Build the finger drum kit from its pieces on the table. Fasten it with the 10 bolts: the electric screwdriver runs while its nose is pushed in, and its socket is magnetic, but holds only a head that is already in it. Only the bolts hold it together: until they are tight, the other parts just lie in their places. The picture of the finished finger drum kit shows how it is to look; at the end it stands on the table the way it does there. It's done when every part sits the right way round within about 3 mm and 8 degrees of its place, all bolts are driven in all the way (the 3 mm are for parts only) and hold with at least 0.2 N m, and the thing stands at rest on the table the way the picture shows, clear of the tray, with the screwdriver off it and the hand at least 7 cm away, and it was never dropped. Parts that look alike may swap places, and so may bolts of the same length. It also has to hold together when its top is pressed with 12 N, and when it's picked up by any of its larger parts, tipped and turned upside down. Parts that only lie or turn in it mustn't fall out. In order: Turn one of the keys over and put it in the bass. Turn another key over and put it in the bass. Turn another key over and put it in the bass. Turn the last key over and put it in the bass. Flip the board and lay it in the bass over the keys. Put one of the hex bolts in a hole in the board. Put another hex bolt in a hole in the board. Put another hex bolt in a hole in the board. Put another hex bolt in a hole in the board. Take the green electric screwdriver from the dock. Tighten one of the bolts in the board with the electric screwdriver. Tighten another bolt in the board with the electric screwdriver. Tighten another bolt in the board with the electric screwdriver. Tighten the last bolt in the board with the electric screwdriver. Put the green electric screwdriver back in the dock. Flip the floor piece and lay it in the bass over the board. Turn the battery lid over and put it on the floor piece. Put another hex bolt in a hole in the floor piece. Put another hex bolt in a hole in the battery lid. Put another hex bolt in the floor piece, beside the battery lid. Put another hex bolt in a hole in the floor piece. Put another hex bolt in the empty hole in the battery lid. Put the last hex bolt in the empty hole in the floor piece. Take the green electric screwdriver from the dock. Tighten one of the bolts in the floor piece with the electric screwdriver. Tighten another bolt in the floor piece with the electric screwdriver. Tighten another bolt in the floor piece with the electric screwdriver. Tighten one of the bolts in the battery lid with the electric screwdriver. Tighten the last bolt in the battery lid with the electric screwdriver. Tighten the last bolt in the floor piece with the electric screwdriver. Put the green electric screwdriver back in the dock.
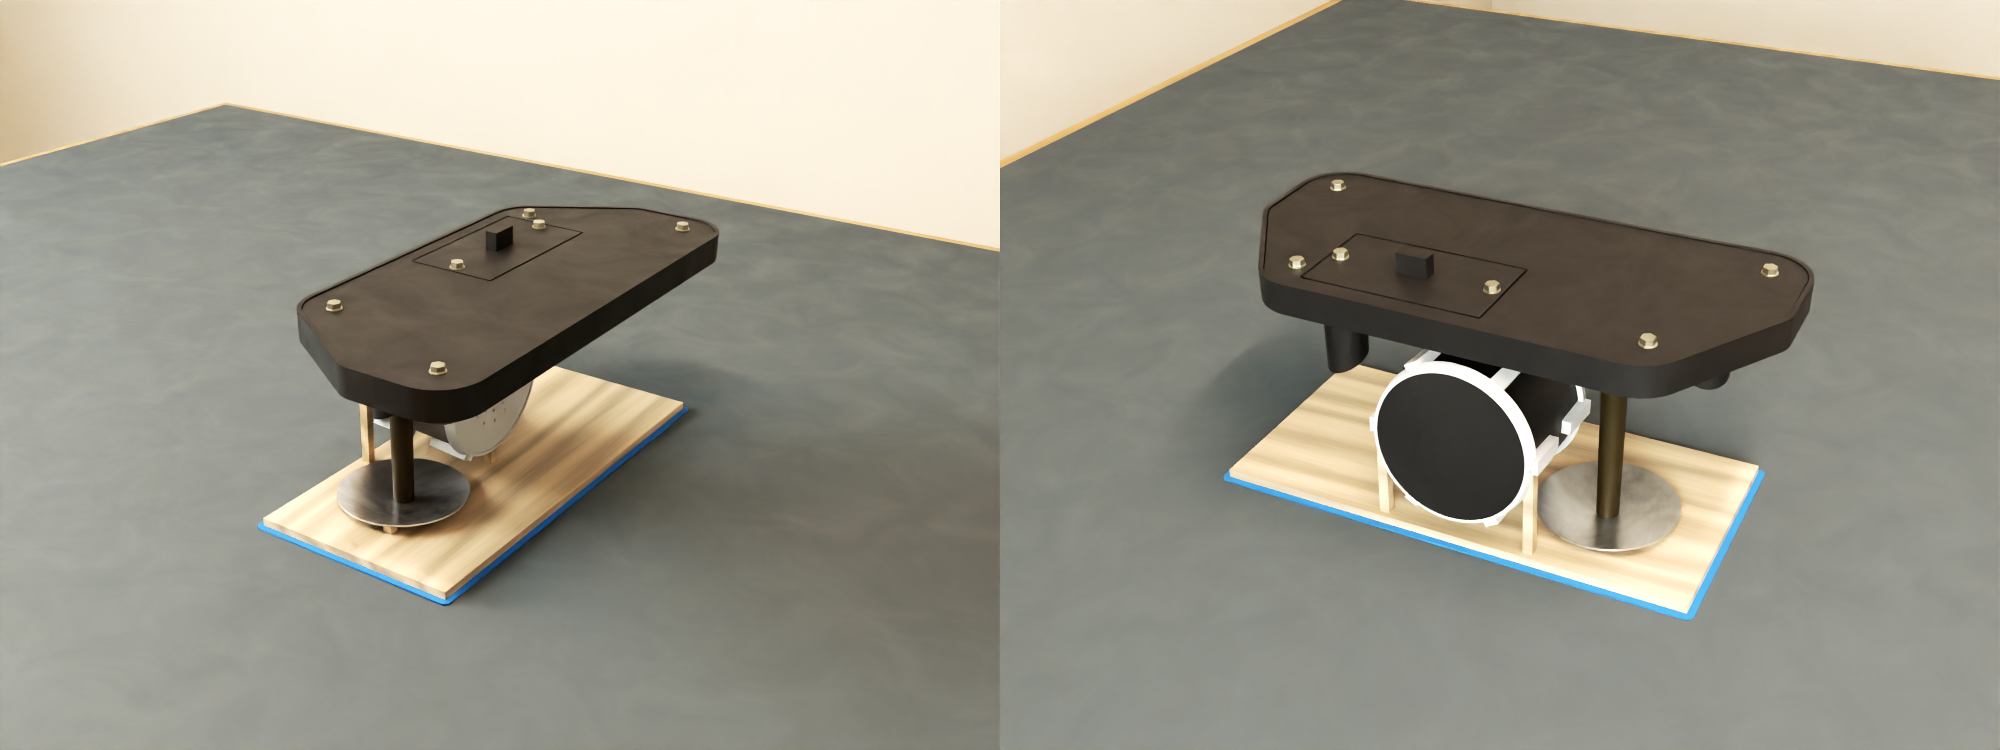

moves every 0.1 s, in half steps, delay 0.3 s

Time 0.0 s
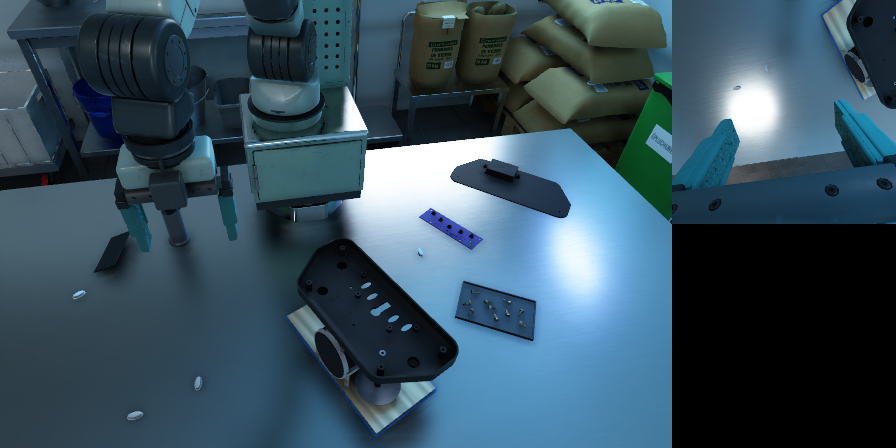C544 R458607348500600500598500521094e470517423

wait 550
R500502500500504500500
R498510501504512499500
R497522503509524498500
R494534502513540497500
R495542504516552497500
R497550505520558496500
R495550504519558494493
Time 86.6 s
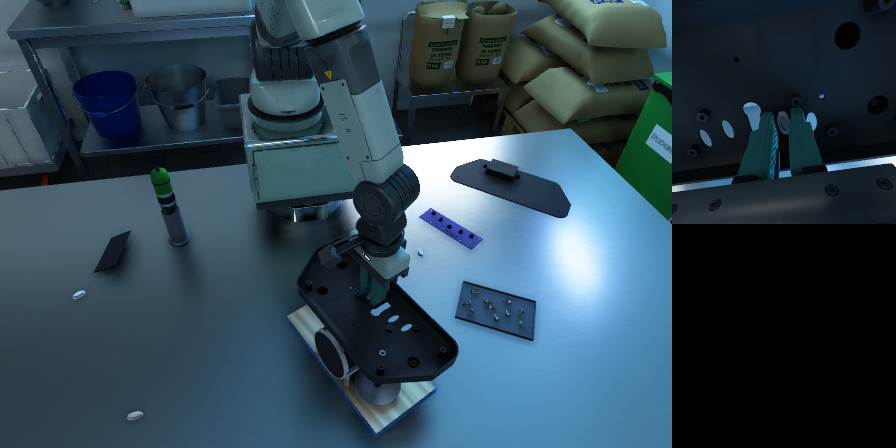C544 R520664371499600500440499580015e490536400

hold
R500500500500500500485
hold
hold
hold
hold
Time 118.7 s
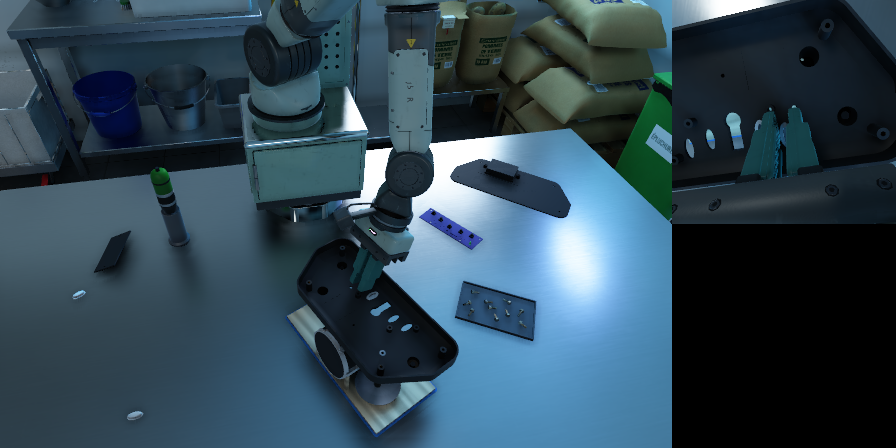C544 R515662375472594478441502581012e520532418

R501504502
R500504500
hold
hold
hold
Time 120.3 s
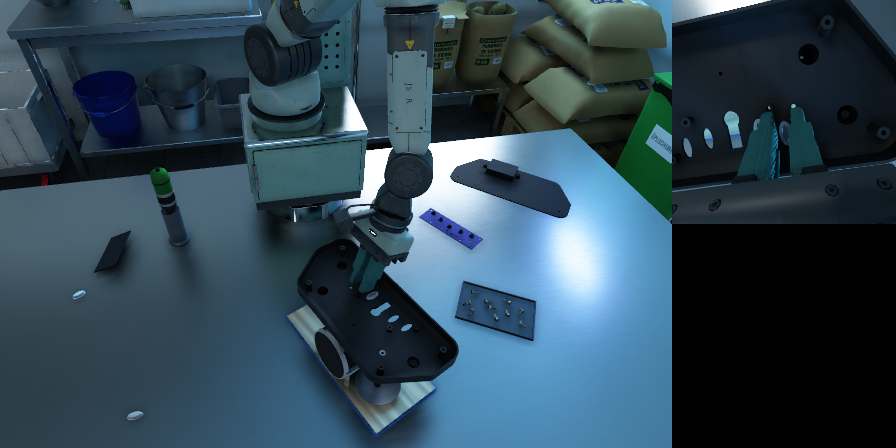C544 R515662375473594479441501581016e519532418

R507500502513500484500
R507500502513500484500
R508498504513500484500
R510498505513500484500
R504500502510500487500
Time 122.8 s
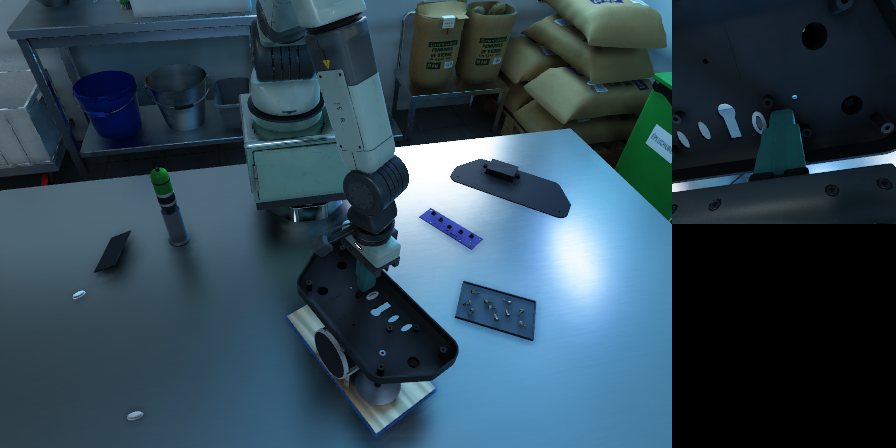C544 R518664376500600500441500581000e492533403

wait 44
R500512503
R501494502
R495472497500502503514
R470446483494504508508
R443436470490506513513
R422440461488508520500
R413450456487508524508
R407458453485508526500
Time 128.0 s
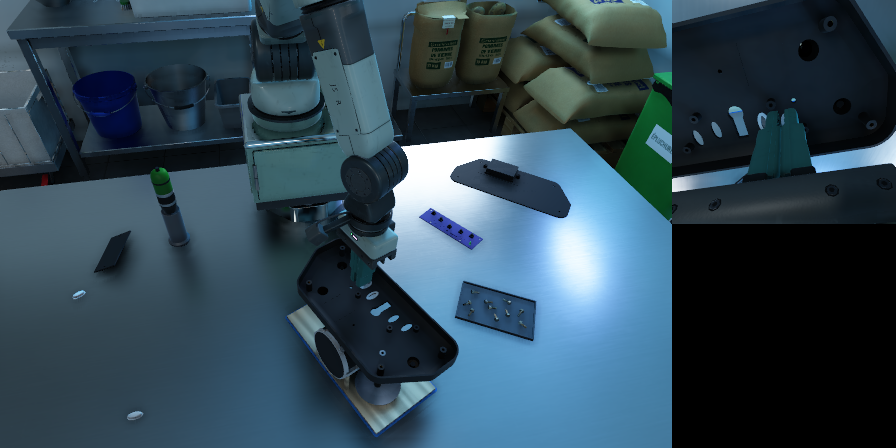C544 R515658375497600498442500582004e490529407

R407464453485508526504
R405468452485510526500e518494511
R400474451484510527500
R402480452485510529500
R403490454485510529500
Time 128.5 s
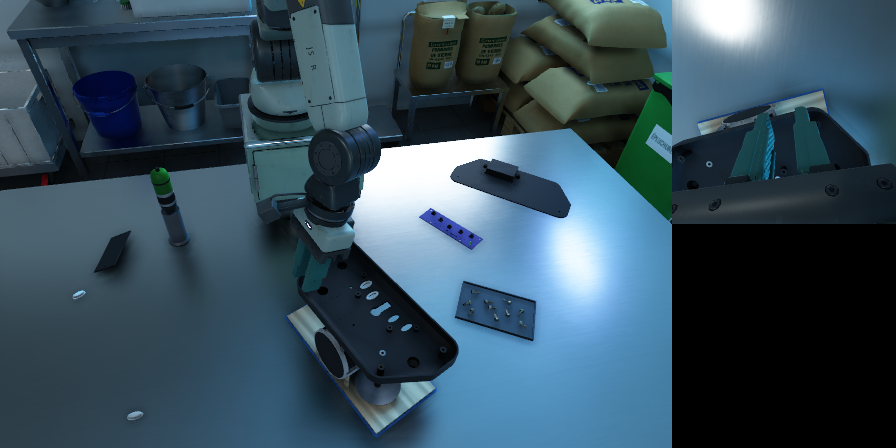C544 R492645363476596487449499586023e489522415

R403504454485510529500
R406520454488510529505
R410538456488508529500
R418550459488508526500
R421562462489508525497
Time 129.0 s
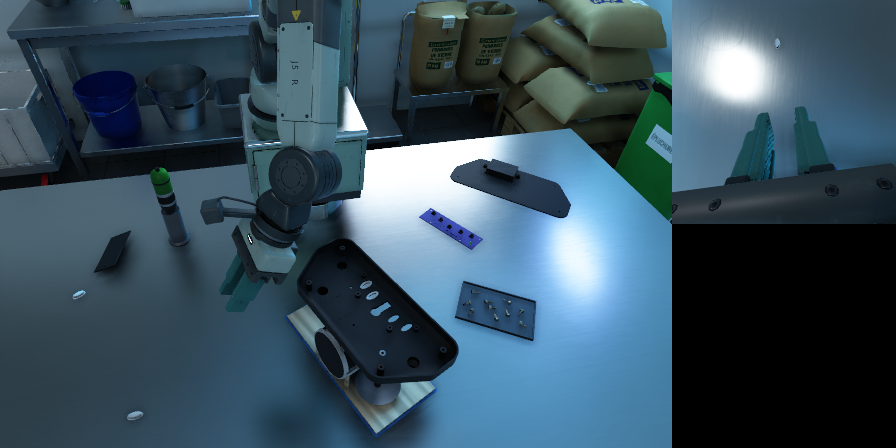C544 R462642349449583477459499591023e494526412

R429566469491506521500
R434574472491506521500
R439578471493506519500
R440582472493506519500
R441582474493506519500
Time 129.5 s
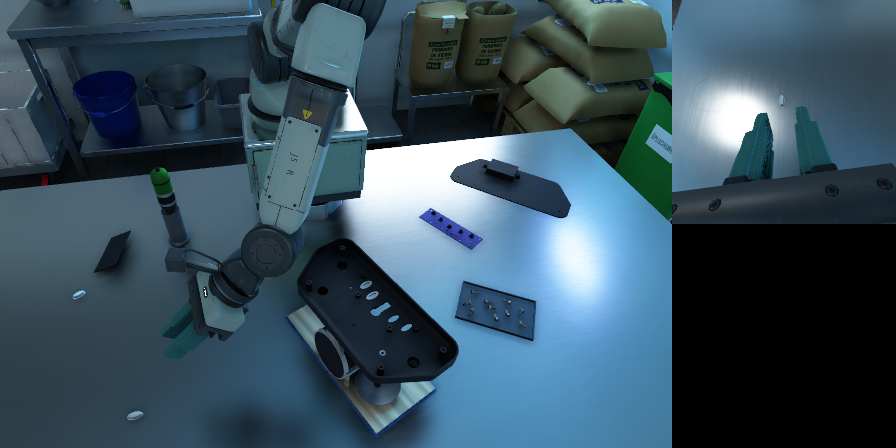C544 R441656339430567475466499594025e504547395

R447578474493504516500
R452568478495504515500
R463552484496502511500
R477536491498502507500
R489516496
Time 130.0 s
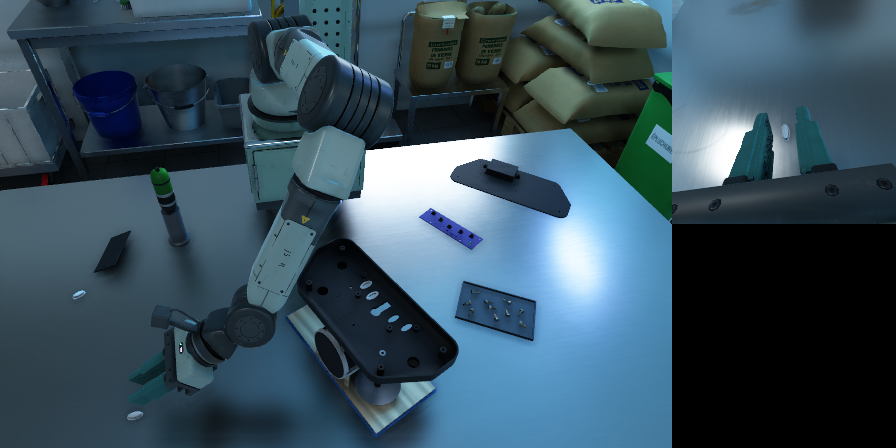C544 R425677331418552475471500596025e506578382

hold
R500502500
hold
hold
hold
hold
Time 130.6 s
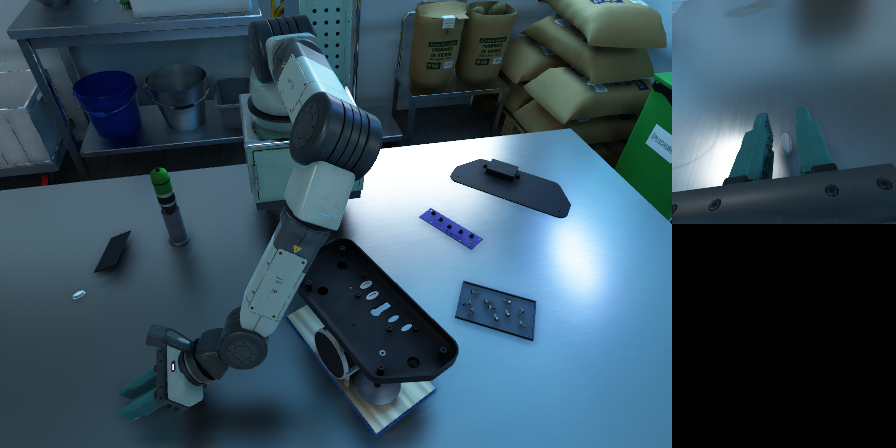C544 R420683329416548476472500596025e503589380

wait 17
R502502499
R500512497
R500522497
R500524497
R502522496
R502514499
hold
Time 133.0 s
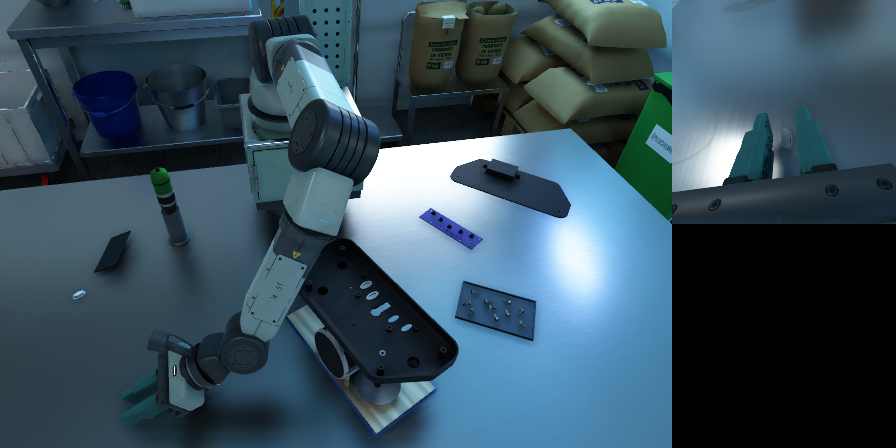C544 R421686329416548476472500596025e502592380

hold
R500500500500498500481
hold
R500500500
hold
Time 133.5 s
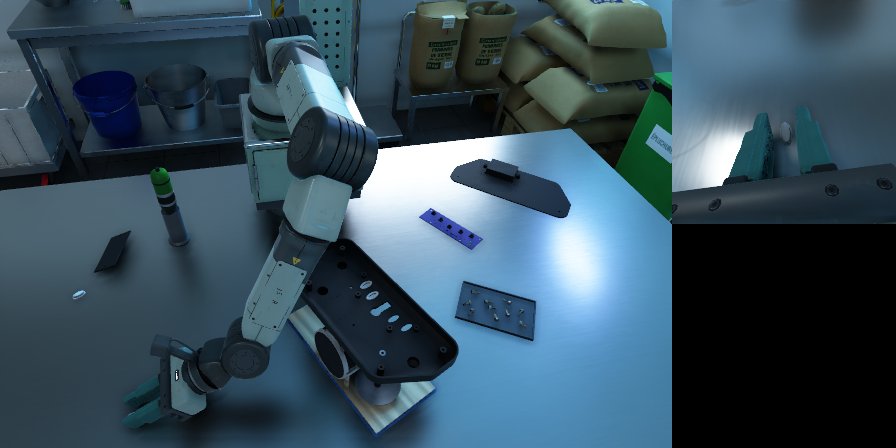C544 R421688328416548476472500596025e502594379

hold
hold
R500500500500500500496
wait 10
R500496500
R500480500
R503472503500504494500
R511478517504514473500
R519490529508522457500
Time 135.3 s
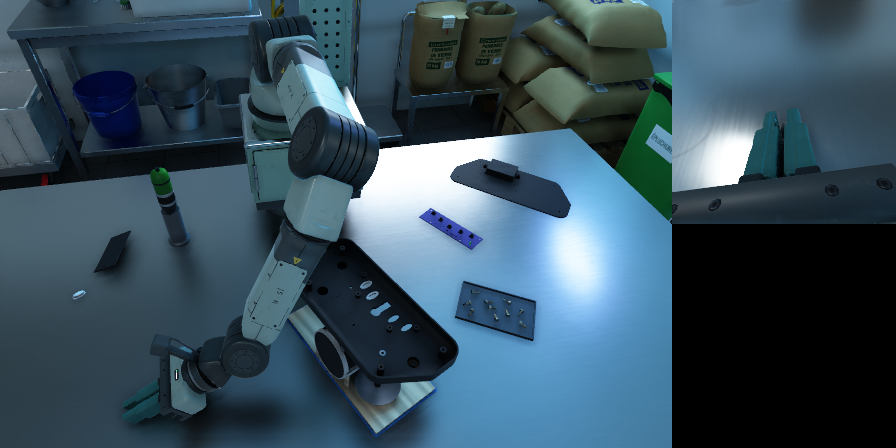C544 R421688328416548475472500596009e502594379

R524494532508524448500
R528500534506524445500
R528500534505526444500
R530500532503526442500
R532502531500524445500
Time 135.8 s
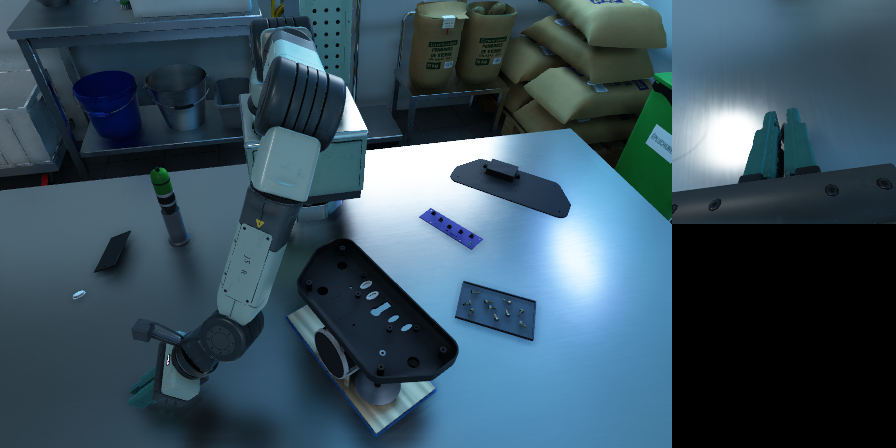C544 R425684333430570488485501599009e488574379

R533504530498526442500
R535506528495526441500
R533504527492526444500
R533506527489526444500
R533506527486526444500
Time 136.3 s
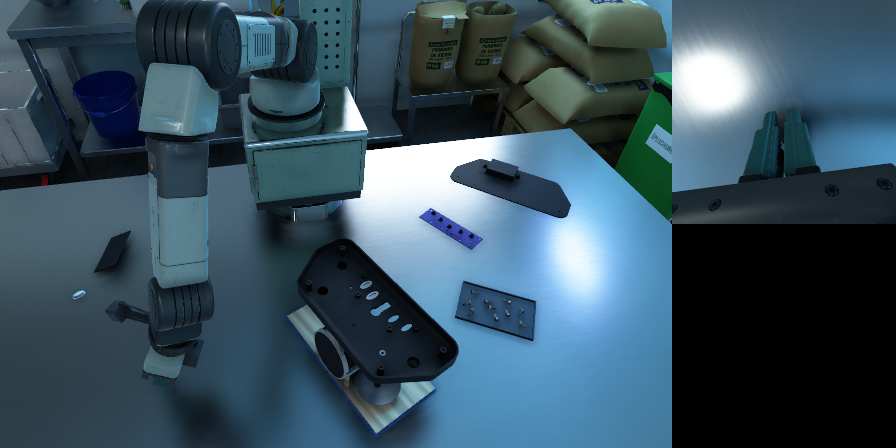C544 R433684342472596501509502600009e455560387

R533508527483526443500
R532510522482524447500
R528510521481524450500
R523510517482522457500
R515516511488514471500
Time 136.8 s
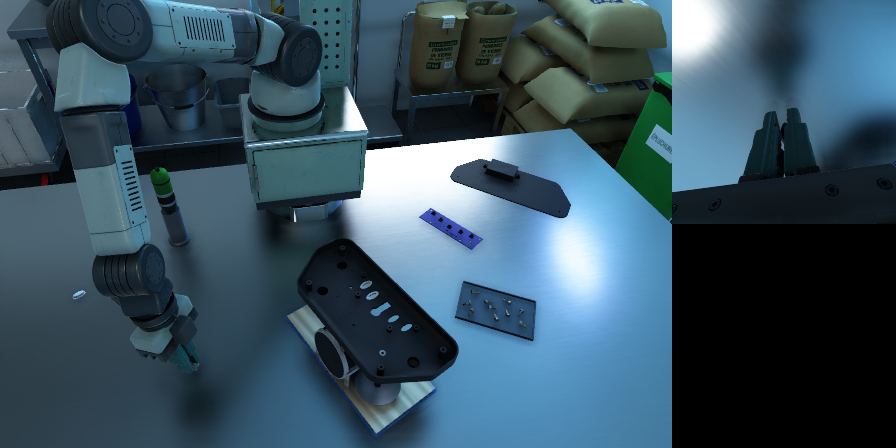C544 R442685349522597491534502594009e422563402

R507520505494506487500
hold
R500504500
hold
hold
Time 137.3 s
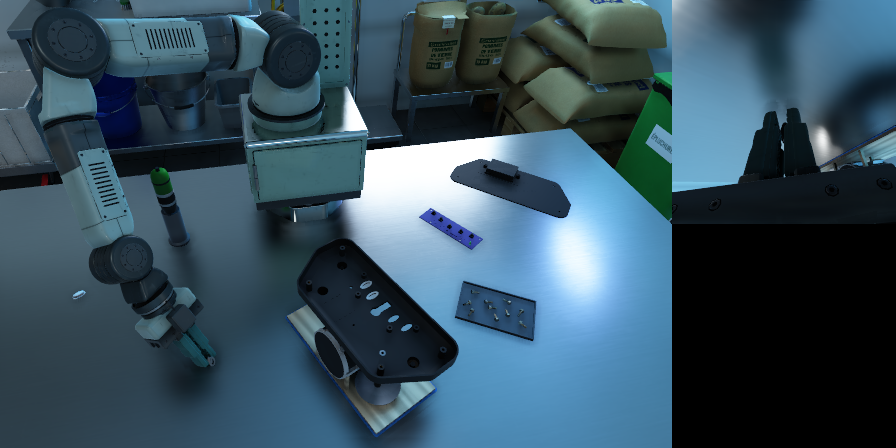C544 R448689353547584474548500588009e402578419

hold
R500500500502500499514
R500500500502500499513
hold
hold
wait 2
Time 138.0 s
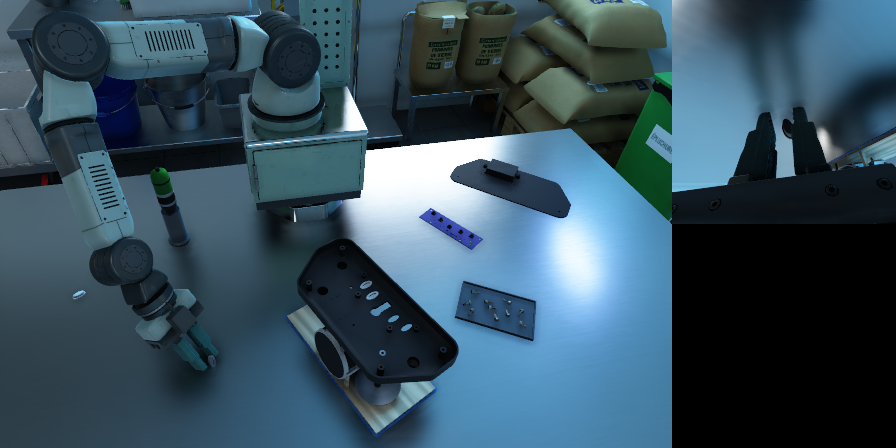C544 R447690353548584474548500588023e402579419

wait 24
R500498500
R500492500
R500484500501502502504
R500486500509508513500
R501490502519514526500
R503494503527520535500
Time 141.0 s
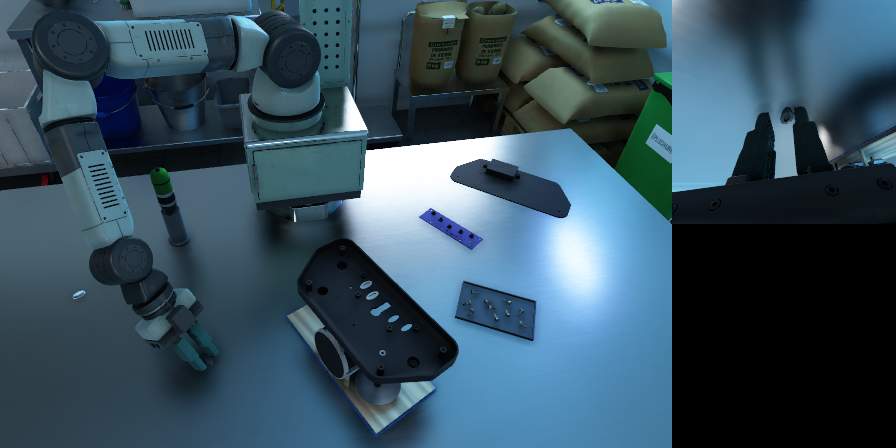C544 R448689353548584474548500588022e402578419

R501494504529524541500
R501494504528524539500
R500494503527520535500
R498494501520516527500
R500494500514512522503
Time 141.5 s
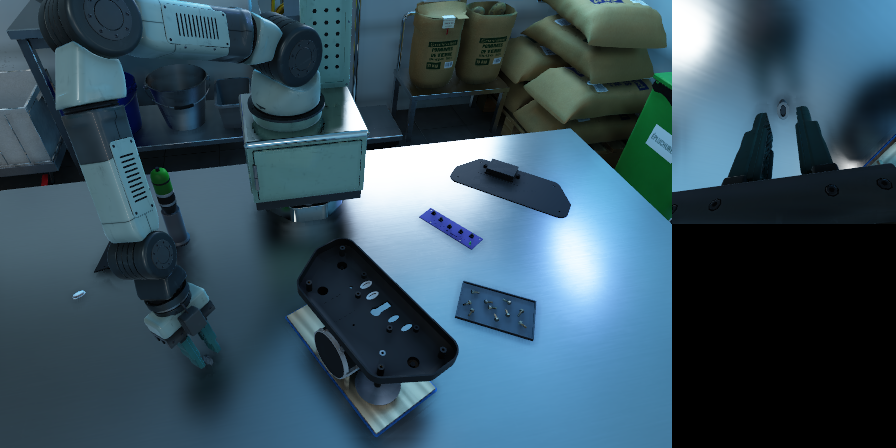C544 R448687353523596485560498580026e426559402

R500498503508506512500
hold
R500500500500500500496
hold
hold
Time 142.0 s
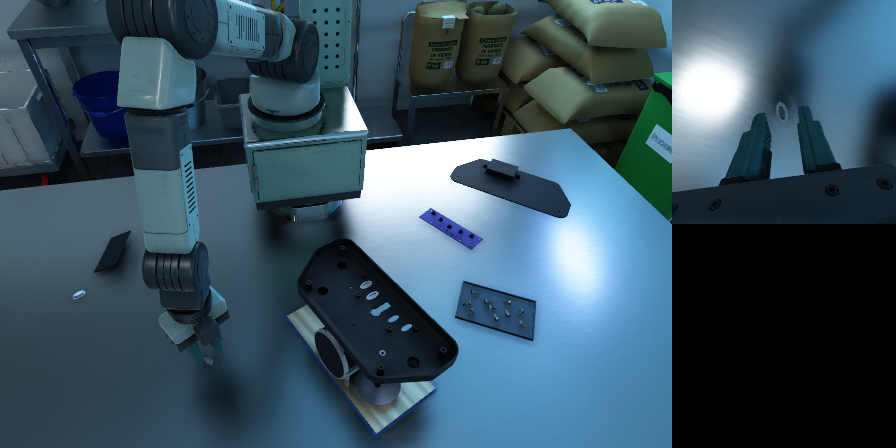C544 R448685354500600500571500571029e451554391

hold
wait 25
R500502500
R497512500
R496524498
R499528498
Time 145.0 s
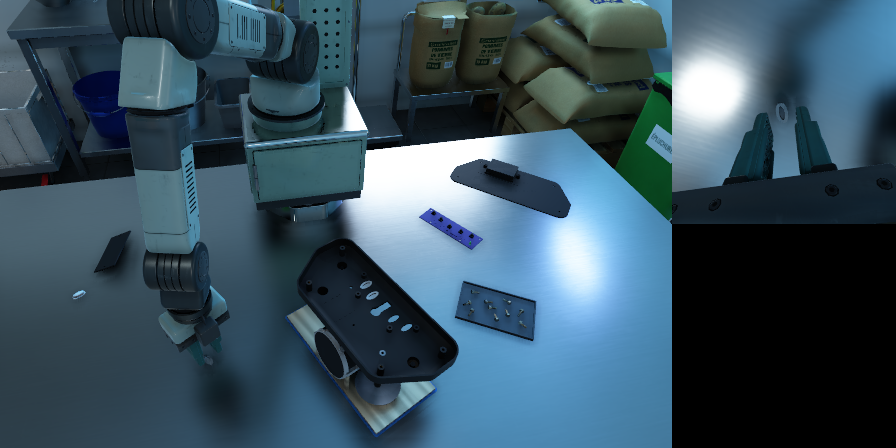C544 R448685354500600500571500571025e451554391

R499524498
R500514500
hold
hold
R500500500501500502483
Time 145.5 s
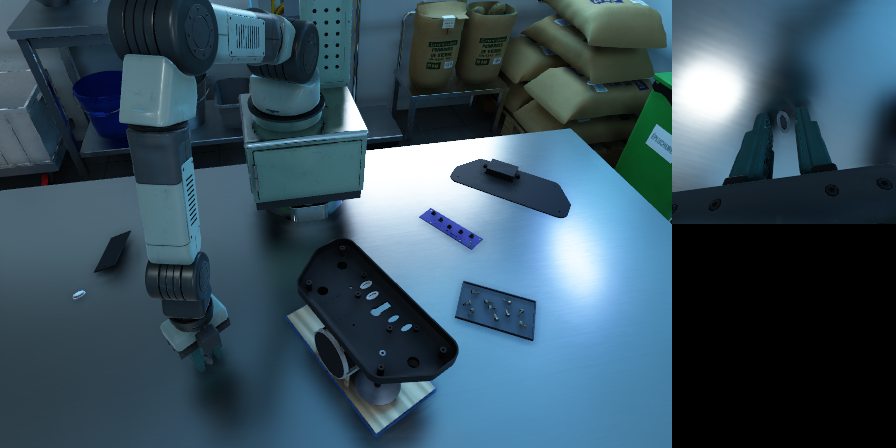C544 R447691354500600500571500571025e451558389

hold
hold
hold
hold
hold
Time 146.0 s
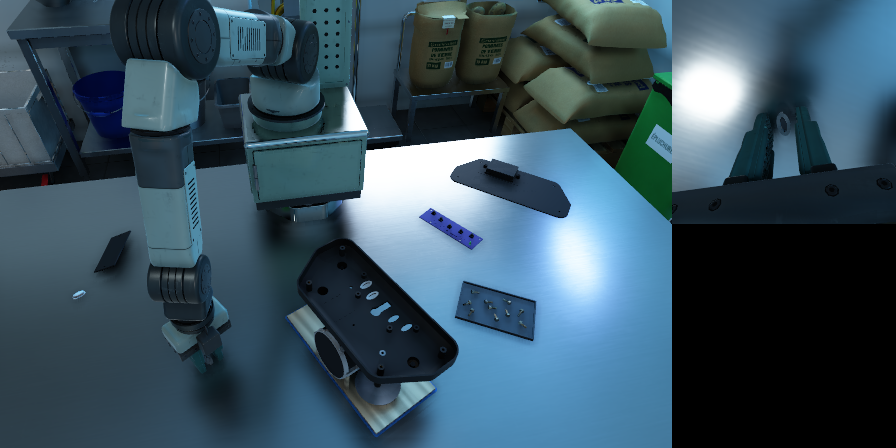C544 R448691354499600500571500571018e452559388

R500500500500500500496
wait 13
R500486500
R501466502
R517446501502492499500
R538430502502482499500
R551422501500474500500
R557416502500470500500
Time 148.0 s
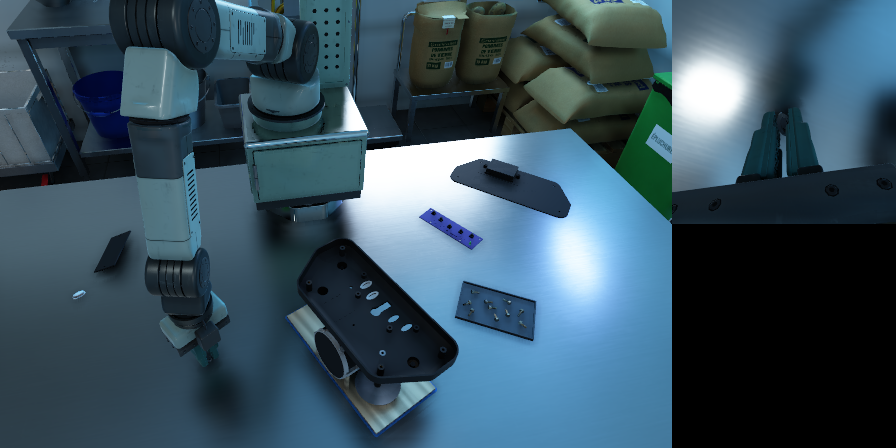C544 R448686354499600500570500571011e452556390

R559418502502470499500
R562420502502470499500
R567424501500466500500
R571432503500464500500
R580444505500460500500
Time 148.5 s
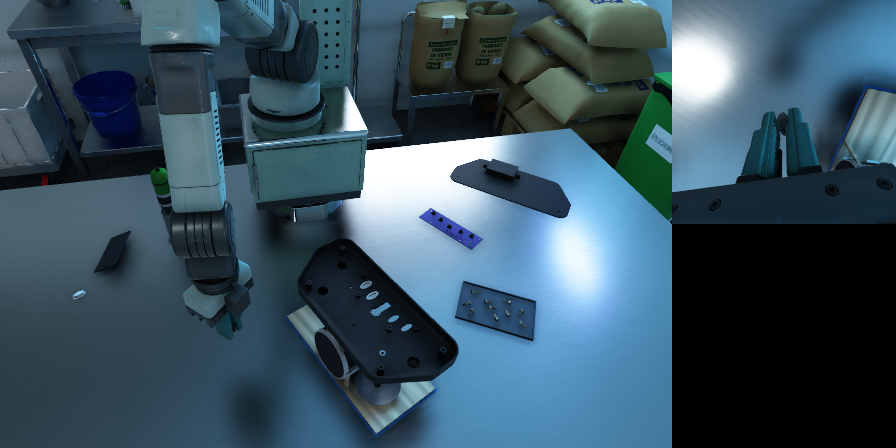C544 R462665354500600500550500586011e459540398

R589454509500456500500
R596472511502452499500
R598488511502452499500
R599502508500452500500
R600508507500450500500
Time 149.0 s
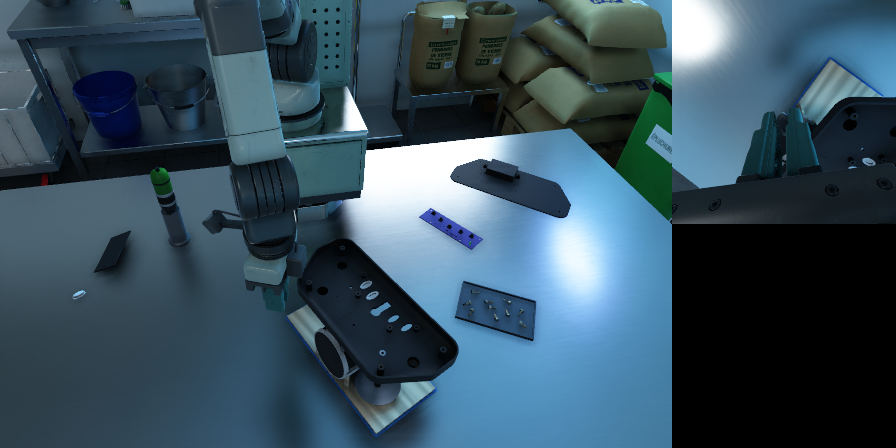C544 R484649356499600500514500599011e467529407

R599514508500450500500
R594520509500452500500
R592524509499454498500
R583522505499458498500
R565522505500466500500
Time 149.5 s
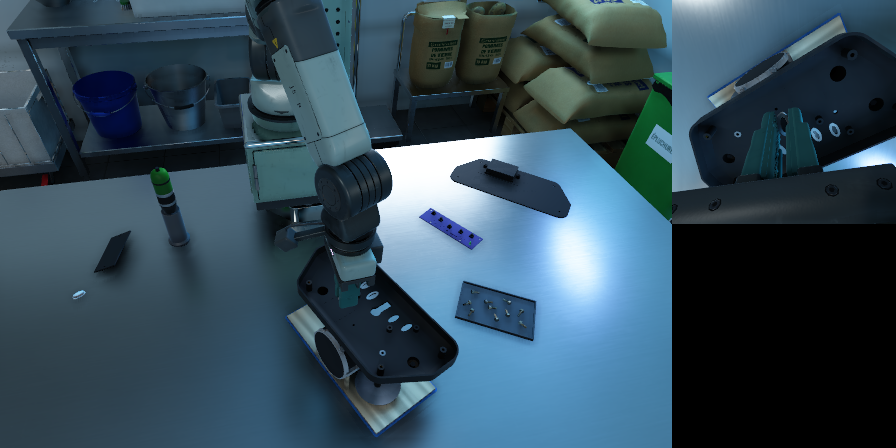C544 R511650358499600500468499595011e478531404

R537520503500482500500
R517514501499492498500
R506506500
R500502500500500500500
R500500500
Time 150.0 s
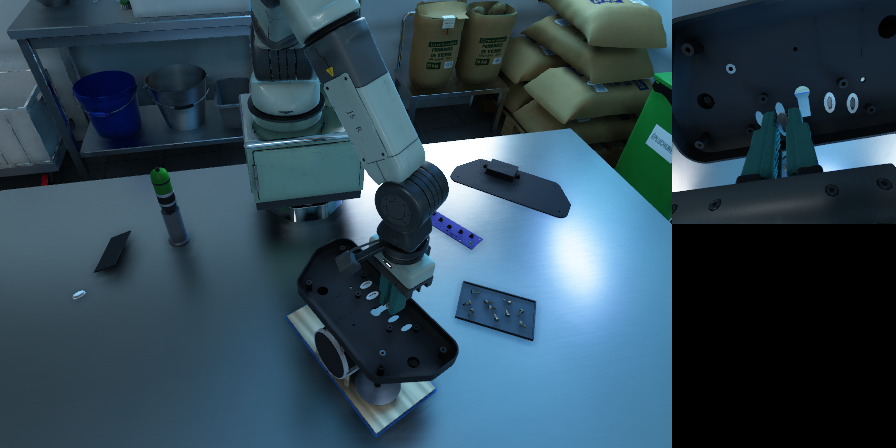C544 R528656360500600500442500581011e487537398

hold
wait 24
R500506500
R502518499501500502500
R503526497
R503530497501500502500
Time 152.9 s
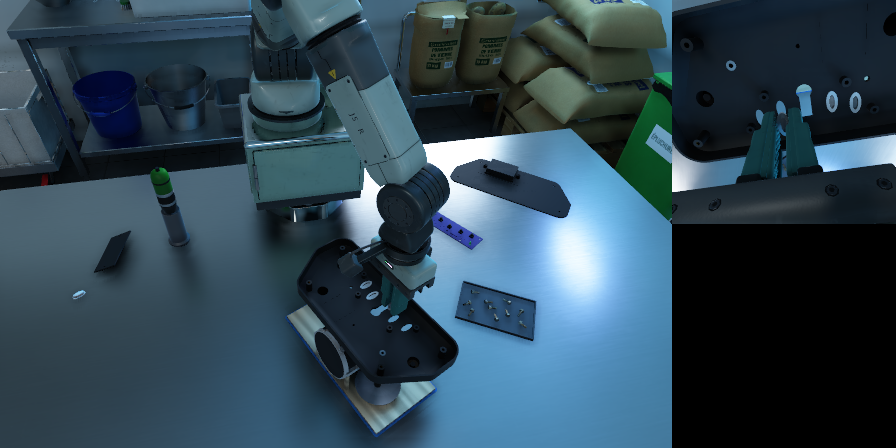C544 R528657360500600500441500581011e488538398

R502524499
R503514500
R502506499
hold
hold
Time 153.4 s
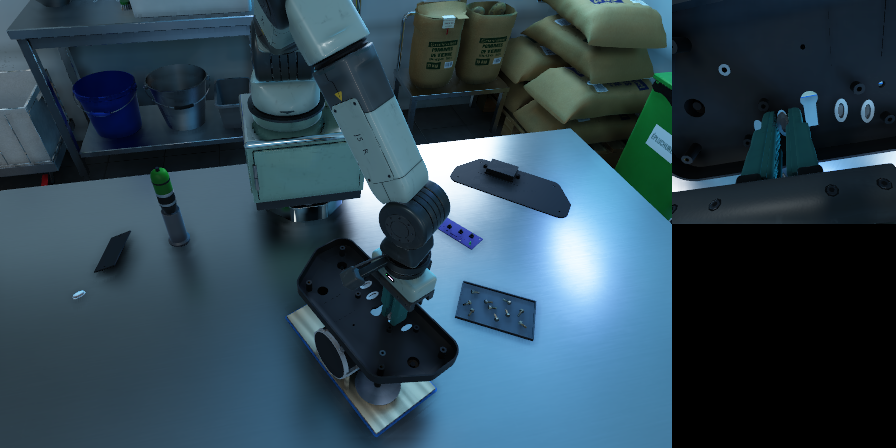C544 R528663359499600501441498581011e490542395

R500502500
hold
R500504500
hold
hold
hold
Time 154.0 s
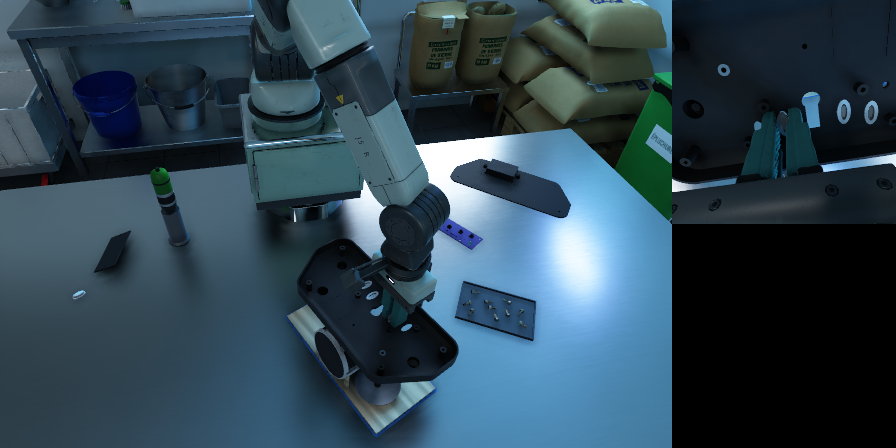C544 R529664359499600501441499581011e490543394

hold
hold
hold
R500500500500500500515
R500500500500500500504
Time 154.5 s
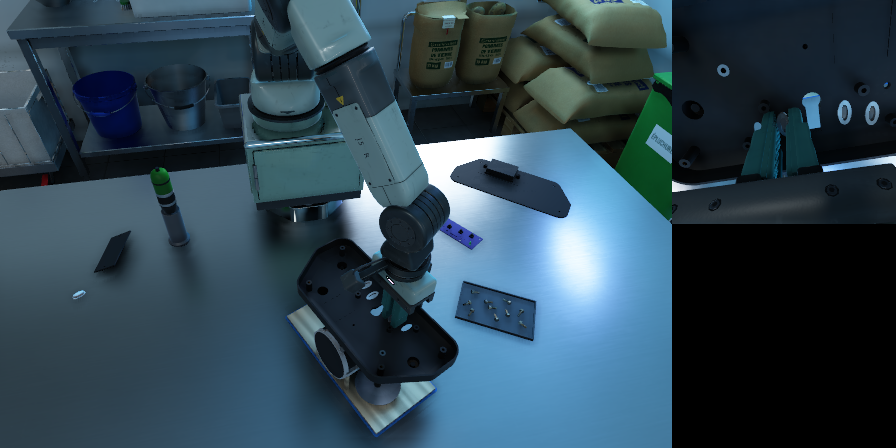C544 R529664359499600501441499581011e491543394

hold
hold
hold
R500496500
R500492500
R500490500
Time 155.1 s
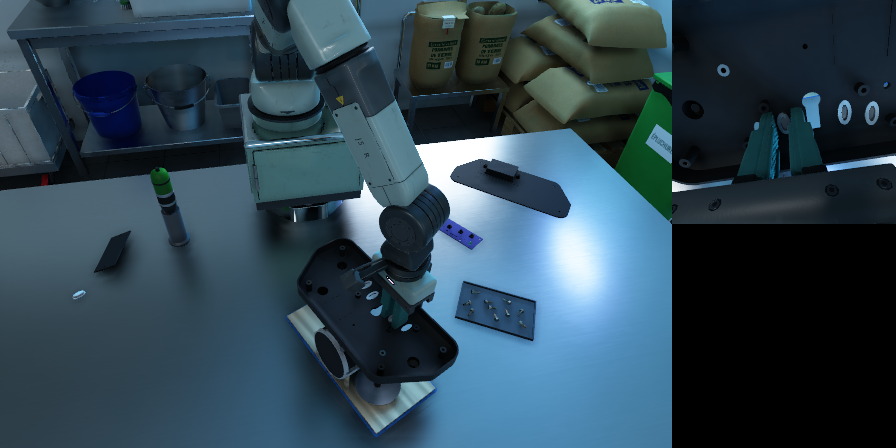C544 R529664359499600501441499581015e490543394

R498492501499500498500
hold
hold
hold
R500500500500500500485
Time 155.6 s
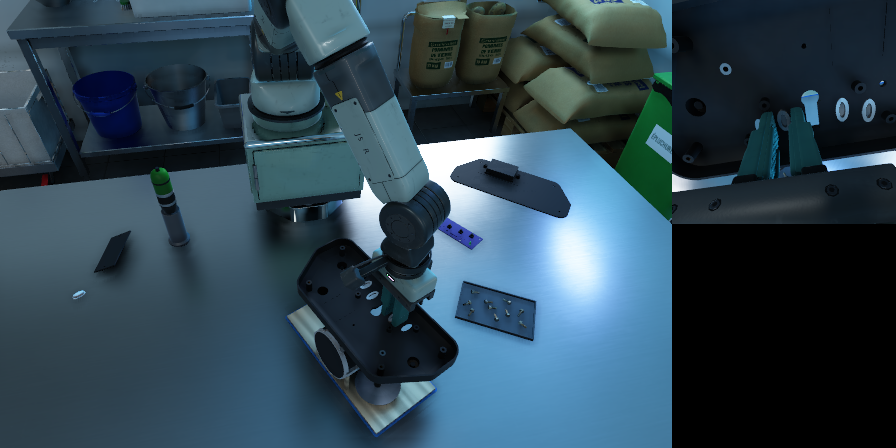C544 R529663359499600500441499581015e490542395

hold
hold
hold
R500504500
R501510502
R501514502
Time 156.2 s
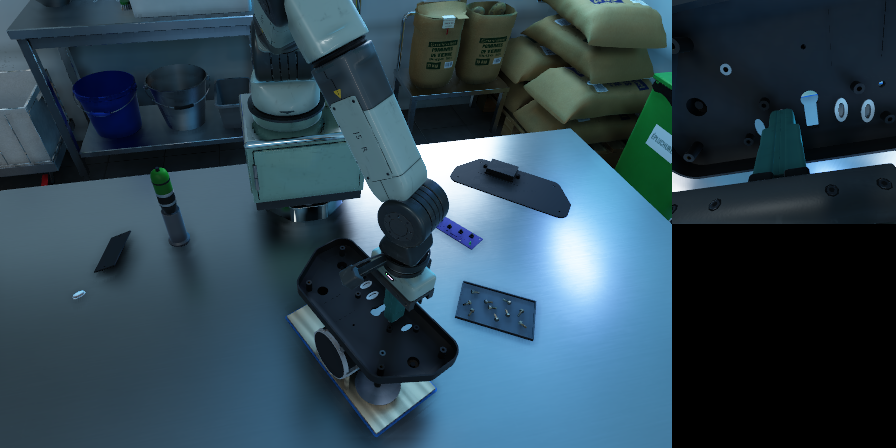C544 R528662359499600500441500581000e490542395

R500512500
R500512500
R500516500
R500518500
hold
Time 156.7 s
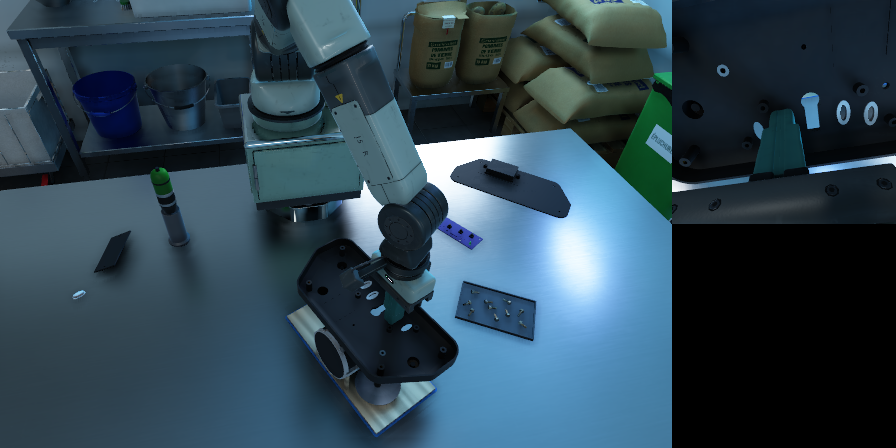C544 R529664359499600500441500581000e490543395

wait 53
R500508500
R502490499
R484466500499510498500
R454444505499526498500
R426442508500540500500
